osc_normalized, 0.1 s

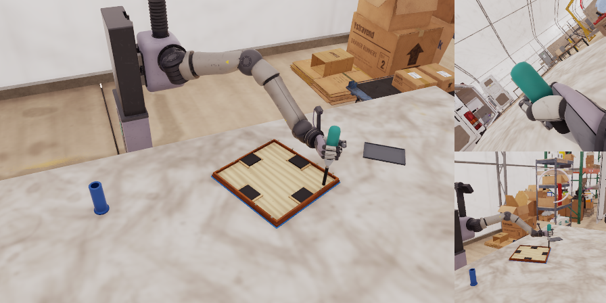R 429 -748 196, 65 -75 10, -76 -65 9, 0, tips 30 49 89, 16 28 65, 4 26 63, -8 23 59. Base. Camera -233 -1495 914, 28 74 -61, 94 -35 0

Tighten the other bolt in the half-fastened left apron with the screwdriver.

[-0.009, -0.004, 0.003, 0.000, 0.000, 0.000, 1.00, 0.000, 0.000, 0.000, 0.000, 0.000, 0.000, 0.000, 0.000, 0.000, 0.000, 0.000, 0.000, 0.000, 0.000, 0.000]
